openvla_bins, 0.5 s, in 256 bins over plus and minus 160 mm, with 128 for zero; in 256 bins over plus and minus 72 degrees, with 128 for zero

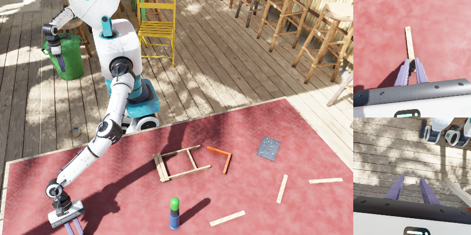R -720 -317 1707, -2 70 72, 31 68 -66, 49. L -402 515 1119, 28 92 26, -85 37 -38, 18. Base. Camera 1186, 1 -69 -72

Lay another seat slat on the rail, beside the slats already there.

128 128 128 128 128 128 98 126 123 133 128 128 128 2 128 128 128
